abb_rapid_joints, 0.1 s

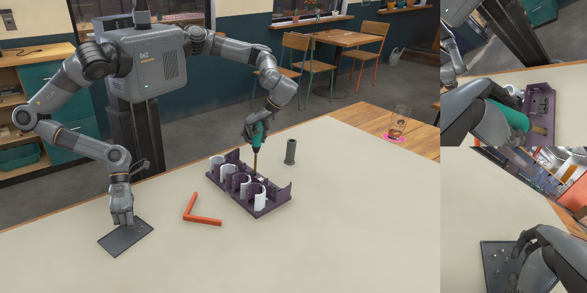R joints -36 48 -21 126 -18 -63 89, 350 -360 21, 7 -1 -100, 76 -65 6, 11, tips 17 27 107, 26 65 109, 6 43 75, -13 40 66. L joints 57 54 -55 101 107 -92 -96, 496 129 177, 13 -2 -99, 86 50 11, 28, tips 17 -25 124, 26 -70 124, 6 -69 124, -14 -43 56. Torso joints 682. Base. Camera 1042 -695 731, -57 64 -51, 75 66 -1
T_ROB_R: MoveAbsJ [-35.7,48.2,-21.1,126.3,-17.6,-62.8,89.1], vmax, fine, tool0;
T_ROB_R: g_MoveTo 10.6;
T_ROB_R: Set_thumb [17.4,27.3,107.5];
T_ROB_R: Set_index [25.6,65.4,108.7];
T_ROB_R: Set_middle [5.6,43.5,74.9];
T_ROB_R: Set_ring [-13.1,40.1,66.4];
T_ROB_L: MoveAbsJ [56.6,53.6,-54.9,101.1,107.3,-92.0,-95.9], vmax, fine, tool0;
T_ROB_L: g_MoveTo 27.8;
T_ROB_L: Set_thumb [17.0,-25.4,123.6];
T_ROB_L: Set_index [25.6,-70.2,124.4];
T_ROB_L: Set_middle [5.6,-69.3,123.9];
T_ROB_L: Set_ring [-13.6,-42.8,56.3];
Set_torso [681.9];
Set_base [0.0,0.0,0.0];

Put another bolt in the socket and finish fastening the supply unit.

T_ROB_R: MoveAbsJ [-36.6,49.0,-19.8,127.6,-16.3,-63.0,88.5], vmax, fine, tool0;
T_ROB_R: g_MoveTo 11.1;
T_ROB_R: Set_thumb [17.4,27.2,107.4];
T_ROB_R: Set_index [25.8,65.4,108.6];
T_ROB_R: Set_middle [5.6,43.6,74.5];
T_ROB_R: Set_ring [-13.3,40.3,65.9];
T_ROB_L: MoveAbsJ [56.8,53.2,-55.0,101.0,107.1,-92.0,-95.5], vmax, fine, tool0;
T_ROB_L: g_MoveTo 12.4;
T_ROB_L: Set_thumb [19.1,-51.4,115.3];
T_ROB_L: Set_index [26.6,-57.3,121.3];
T_ROB_L: Set_middle [4.6,-57.3,119.0];
T_ROB_L: Set_ring [-13.4,-42.1,56.9];
